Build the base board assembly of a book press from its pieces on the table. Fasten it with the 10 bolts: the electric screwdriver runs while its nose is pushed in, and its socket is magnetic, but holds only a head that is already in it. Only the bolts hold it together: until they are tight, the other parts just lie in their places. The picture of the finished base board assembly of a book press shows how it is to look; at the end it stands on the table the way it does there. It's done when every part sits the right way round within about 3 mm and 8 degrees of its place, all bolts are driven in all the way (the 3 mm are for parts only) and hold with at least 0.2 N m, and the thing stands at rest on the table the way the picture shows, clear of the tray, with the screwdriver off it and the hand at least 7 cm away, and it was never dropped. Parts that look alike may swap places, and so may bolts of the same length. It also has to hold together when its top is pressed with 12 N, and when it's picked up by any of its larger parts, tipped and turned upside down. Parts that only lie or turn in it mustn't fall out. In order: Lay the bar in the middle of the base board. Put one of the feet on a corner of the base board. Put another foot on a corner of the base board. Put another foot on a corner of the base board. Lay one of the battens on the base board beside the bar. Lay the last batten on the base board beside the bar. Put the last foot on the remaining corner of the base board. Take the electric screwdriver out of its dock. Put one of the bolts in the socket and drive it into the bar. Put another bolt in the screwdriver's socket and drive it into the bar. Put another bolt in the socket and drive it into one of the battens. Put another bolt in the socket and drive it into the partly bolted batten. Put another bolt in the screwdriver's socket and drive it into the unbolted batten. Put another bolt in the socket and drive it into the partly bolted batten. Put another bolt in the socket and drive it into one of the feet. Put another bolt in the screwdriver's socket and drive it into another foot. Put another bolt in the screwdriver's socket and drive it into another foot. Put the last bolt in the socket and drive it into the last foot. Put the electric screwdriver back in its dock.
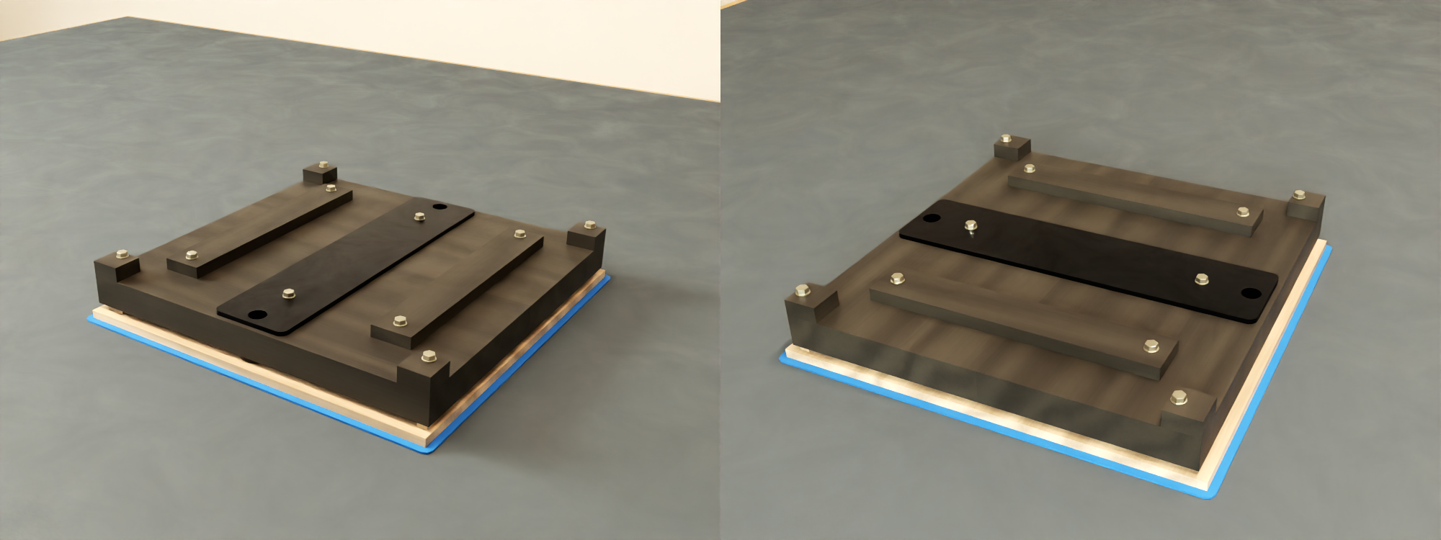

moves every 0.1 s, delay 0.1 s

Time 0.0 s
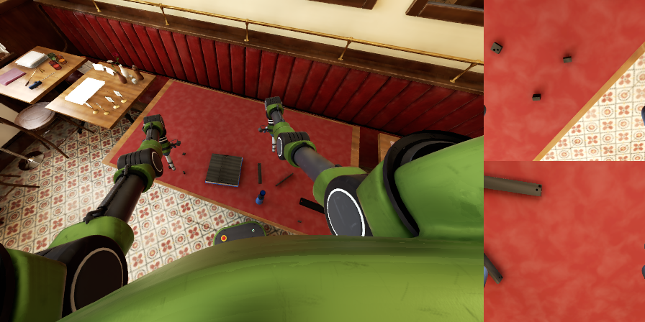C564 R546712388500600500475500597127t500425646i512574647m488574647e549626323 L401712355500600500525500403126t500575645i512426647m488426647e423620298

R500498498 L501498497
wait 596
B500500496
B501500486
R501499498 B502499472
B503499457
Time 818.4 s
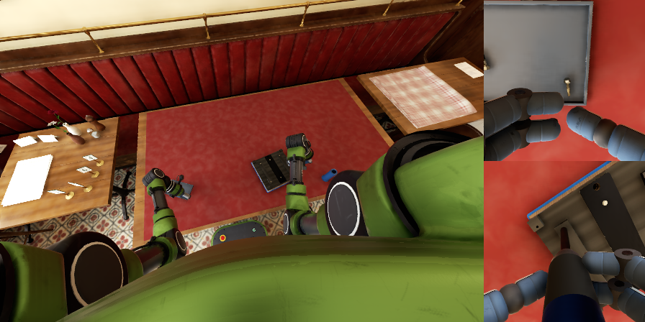C564 R580709346499600500400499501019t500483627i512521630m488516629e556656261 L417736305500600500594500467003t500510630i512491630m488490630e442656240

Rt500511495i500488495m500493497
Rt500517490i500483492m500488494
R500510498t500518489i500482492m500487494
hold
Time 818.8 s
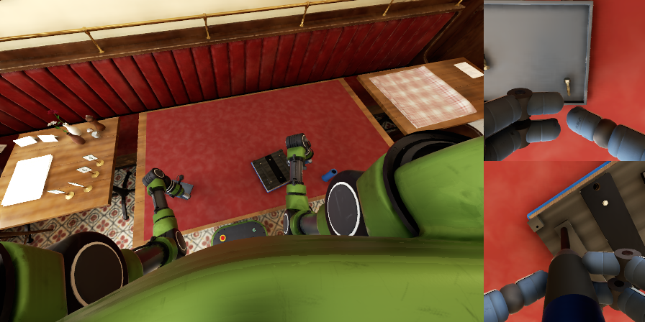C564 R580709346498600500400498501019t500483626i512521630m488516629e556656261 L417736305500600500594500467003t500510630i512491630m488490630e443656240

hold
Rt500517490m500488494
hold
hold
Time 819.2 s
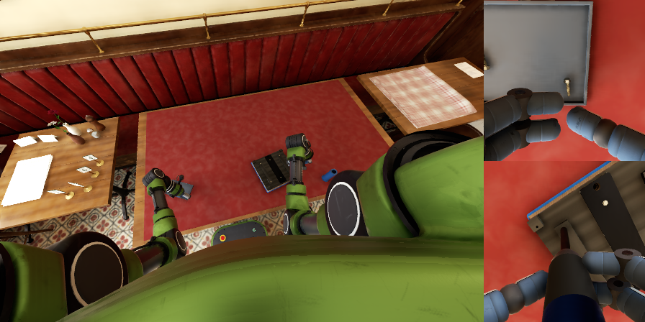C564 R580709346499600500400499501018t500483626i512521630m488516629e556656261 L417736305500600500594500467003t500510630i512491630m488490630e442656240

hold
Rt500516490
R501510498i500483492
hold
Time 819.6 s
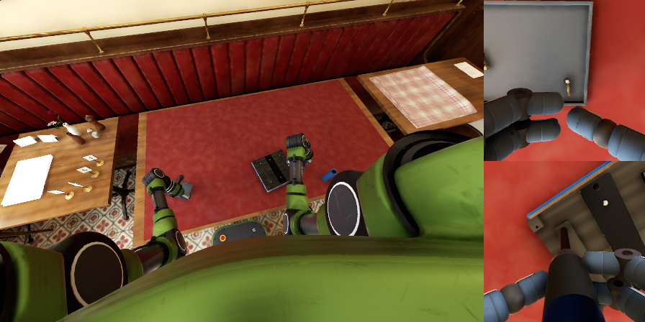C564 R580709346499600500400499501018t500483626i512521630m488516629e556656261 L417736305500600500594500467003t500510630i512491630m488490630e442656240

R501510498
R500511498
hold
hold
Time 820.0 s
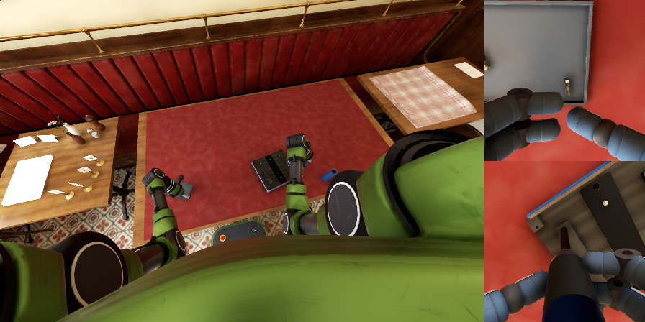C564 R580709346498600500400498501018t500483626i512521630m488516629e556656261 L417736305500600500594500467003t500510630i512491630m488490630e443656240

hold
hold
hold
hold
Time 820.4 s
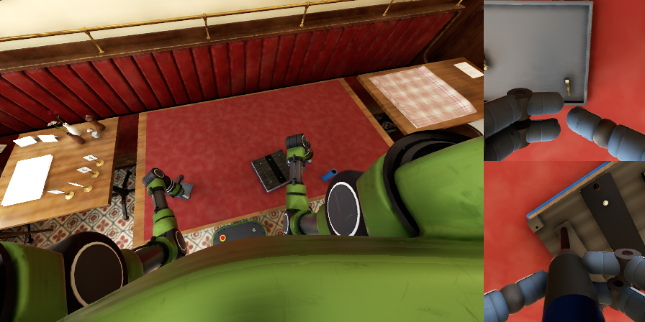C564 R580710346499600500400499501018t500483626i512521630m488516629e556656261 L417736305500600500594500467003t500510630i512491630m488490630e442656240

hold
R501511498
hold
hold
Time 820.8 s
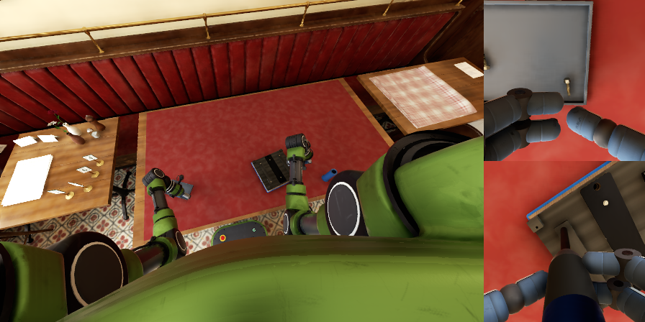C564 R580710346499600500400499501018t500483626i512521630m488516629e556656261 L417736305500600500594500467003t500510630i512491630m488490630e442656240

hold
hold
hold
hold
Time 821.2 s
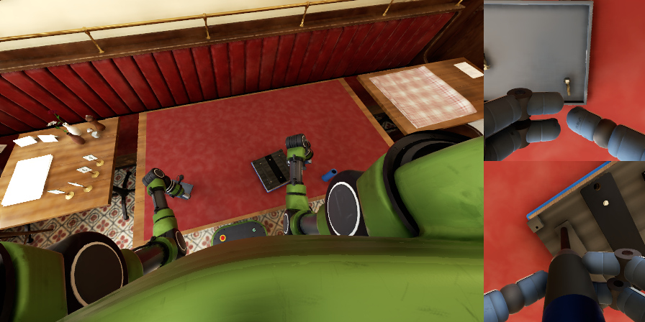C564 R580710346498600500400498501018t500483626i512521630m488516629e556656261 L417736305500600500594500467003t500510630i512491630m488490630e443656240

R500511498
hold
hold
hold
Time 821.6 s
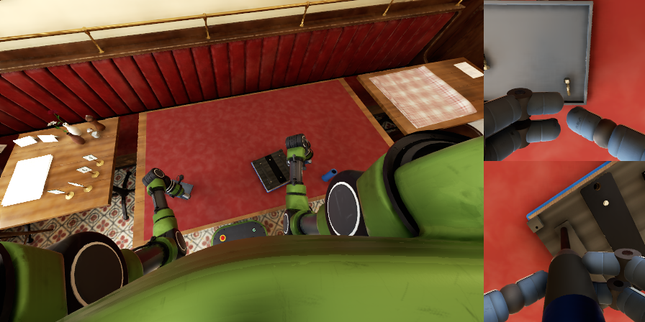C564 R580710346498600500400498501018t500483626i512521630m488516629e556656261 L417736305500600500594500467003t500510630i512491630m488490630e443656240

hold
hold
hold
R500511498
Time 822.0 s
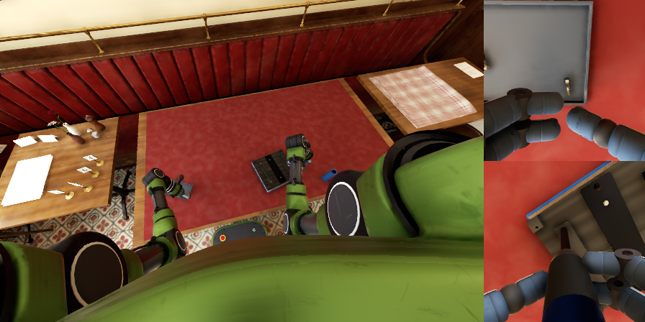C564 R580710346498600500400498501018t500483626i512521630m488516629e556656261 L417736305500600500594500467003t500510630i512491630m488490630e442656240

hold
hold
hold
hold
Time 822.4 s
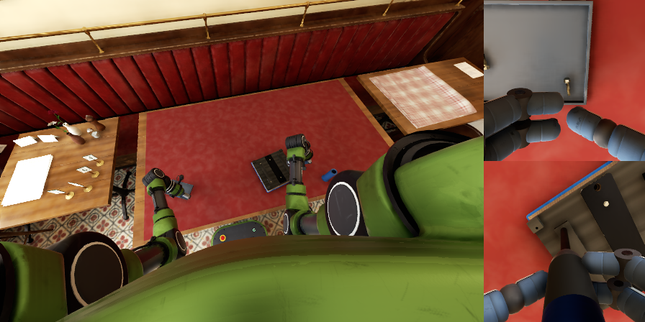C564 R580710346498600500400498501018t500483626i512521630m488516629e556656261 L417736305500600500594500467003t500510630i512491630m488490630e442656240

hold
hold
hold
hold
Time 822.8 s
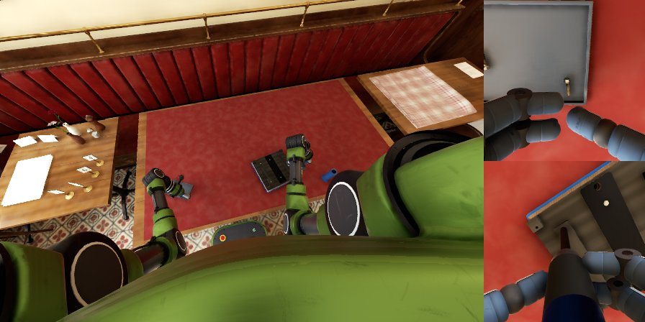C564 R580710346499600500400499501018t500483626i512521630m488516629e556656261 L417736305500600500594500467003t500510630i512491630m488490630e442656240

hold
hold
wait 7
L502506502
L504514504
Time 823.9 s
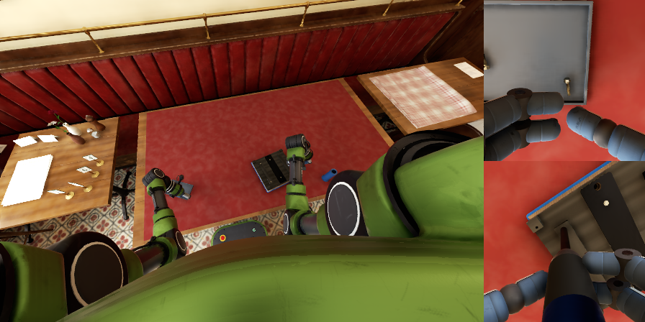C564 R580710346499600500400499501018t500483626i512521630m488516629e556656261 L417736305500600500594500467003t500510630i512491630m488490630e442656240

L504519505
L503519505
L502516504
L502513502
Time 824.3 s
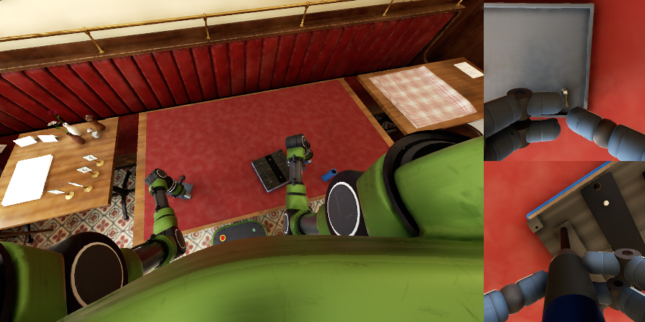C564 R580710346499600500400499501018t500483626i512521630m488516629e556656261 L418741307500600500594500467003t500510630i512491630m488490630e441655243

L502510501
L501507500
L501505500
L501505500t500497500i500502500m500502500
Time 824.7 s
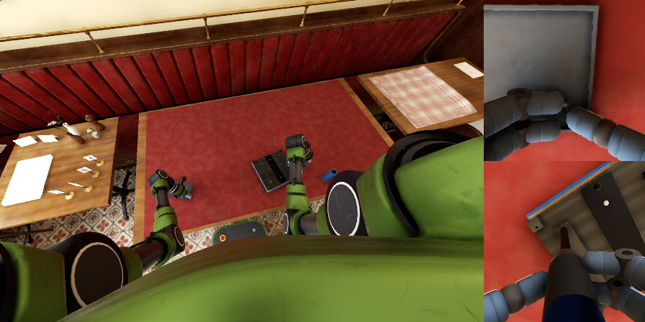C564 R580710346499600500400499501018t500483626i512521630m488516629e556656261 L418744307500600500594500467003t500510630i512491630m488490630e440655244

Lt500495500i500505500m500505500
Lt500495500
Lt500501500i500500499m500500499
Lt500499499i500501498m500500499
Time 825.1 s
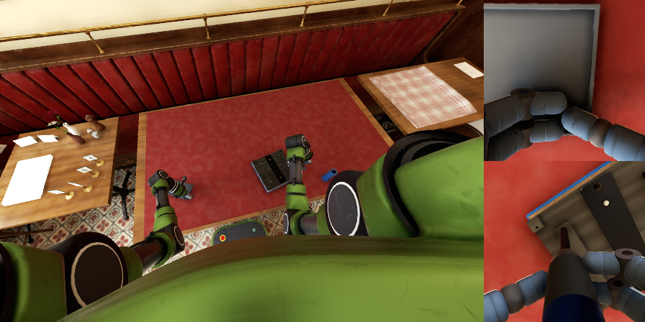C564 R580710346498600500400498501018t500483626i512521630m488516629e556656261 L418745307500600500594500467000t500507629i512493631m488494631e440655244

hold
Lt500498499i500503499m500502499
L501499501
L500497502
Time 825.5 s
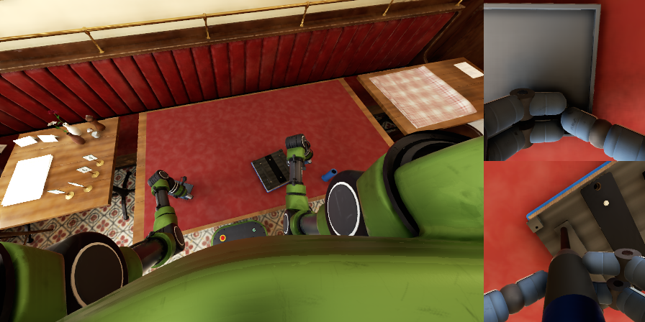C564 R580710346499600500400499501018t500483626i512521630m488516629e556656261 L418745307500600500594500467000t500506628i512493630m488494630e440655244

L500496505
L499497509t500498499
L498498512t500498499i500503498
L498499513t500497498m500502499
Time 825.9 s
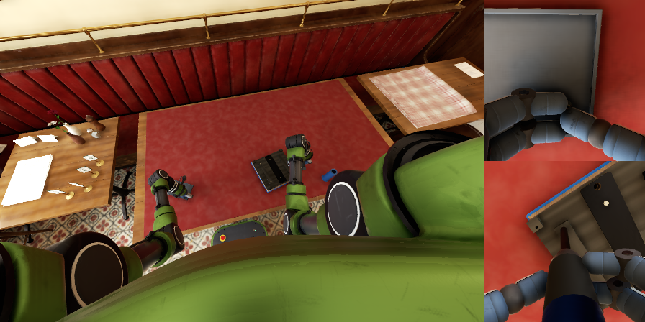C564 R580710346499600500400499501018t500483626i512521630m488516629e556656261 L418745308500600500594500467000t500506628i512493630m488495629e440655245

L498499512i500504498
L499499511t500496498m500502499
L499500508i500505497m500502499
L500501505t500496498m500502499
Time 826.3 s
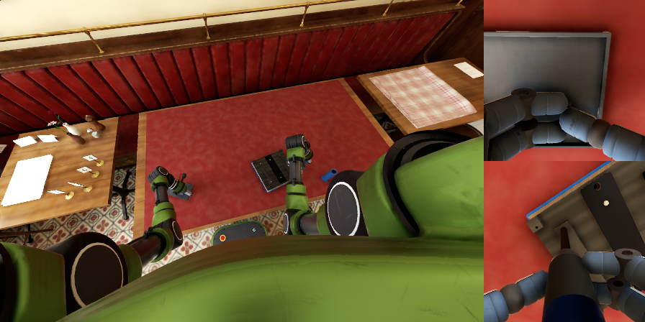C564 R580710346499600500400499501018t500483626i512521630m488516629e556656261 L417744312500600500594500467000t500505627i512493631m488496629e438654249

Lt500496498
Li500505497
Lt500499499i500502499m500501500
Lt500501500i500499500m500499500
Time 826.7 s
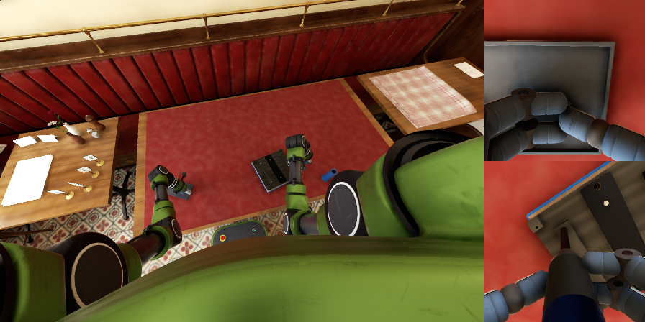C564 R580710346499600500400499501018t500483626i512521630m488516629e556656261 L417745313500600500594500467000t500505628i512493631m488496628e438654250

Lt500502500i500498500m500498500
Lt500503500i500497500m500497500
Lt500503500m500497500
Lt500503501m500497501
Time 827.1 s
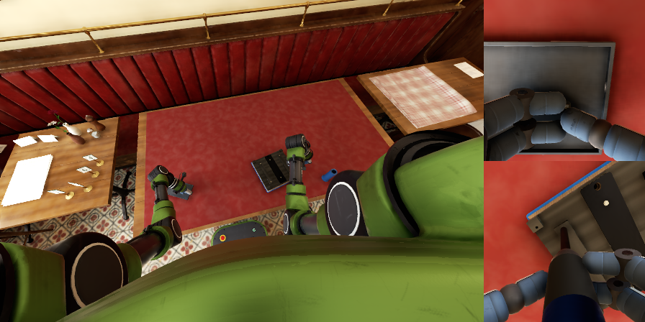C564 R580710346499600500400499501018t500483626i512521630m488516629e556656261 L417745313500600500594500467000t500507628i512492631m488494629e438654250

Lt500503502
L501499500m500498502
L501495500500499500500
L501489499500497500500
L501487498500491501500
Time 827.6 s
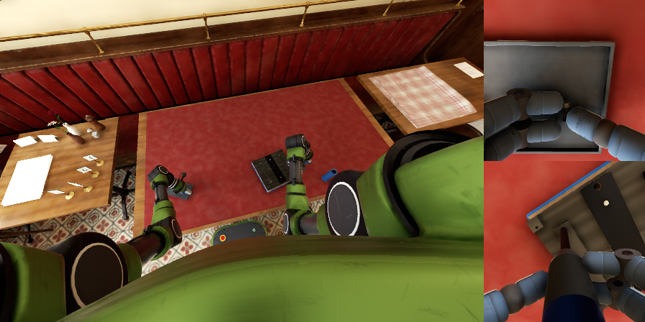C564 R580710346499600500400499501018t500483626i512521630m488516629e556656261 L417744313500600500595500467003t500510629i512490631m488491630e438654250

L502487496500485501500
L503489495500480500500
L503491494500477500500
L502492494500476500500
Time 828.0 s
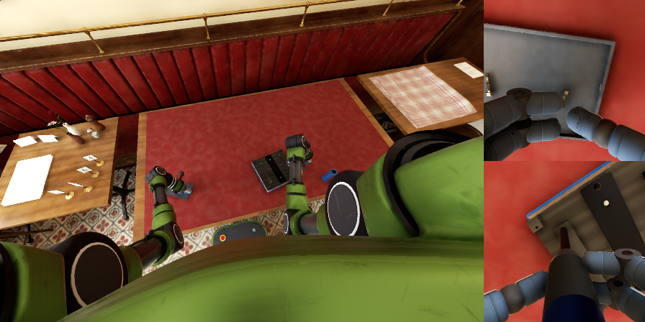C564 R580710346499600500400499501018t500483626i512521630m488516629e556656261 L417740312500600500599500485003t500511629i512490631m488491631e440655244

L502492494500476500500
L502492494500476500500
L502492495500476500500
L502492494500477500500
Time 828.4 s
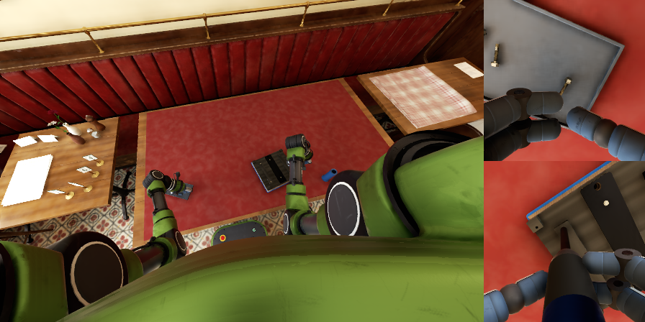C564 R580710346499600500400499501018t500483626i512521630m488516629e556656261 L417738310500600500600500508003t500511629i512490631m488491631e442656240

L502493495500479500500
L502495496500485500500
L502497498500491500500
hold
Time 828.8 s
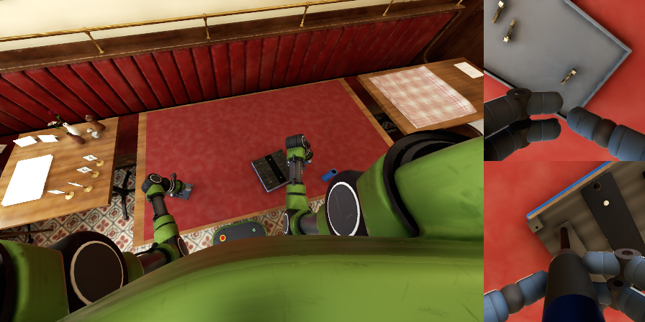C564 R580710346499600500400499501018t500483626i512521630m488516629e556656261 L417736309500600500596500528003t500511629i512490631m488491631e445656235

hold
hold
hold
hold
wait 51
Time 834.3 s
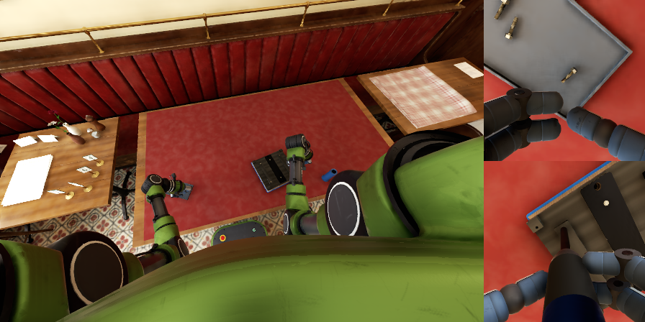C564 R580710346499600500400499501018t500483626i512521630m488516629e556656261 L418736308500600500595500530003t500511629i512490631m488491631e446656234

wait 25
L500503502500501500500
L498511504500502500500
L497518506500503500500
L498520506500503500500
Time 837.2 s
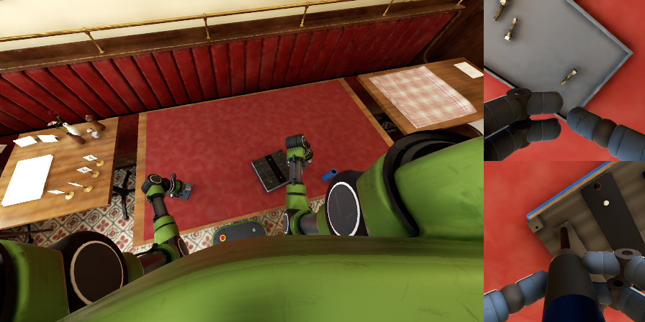C564 R580710346499600500400499501018t500483626i512521630m488516629e556656261 L417737309500600500596500530003t500511629i512490631m488491631e445656235

L499518504
L500514503
L501511501
L501508500
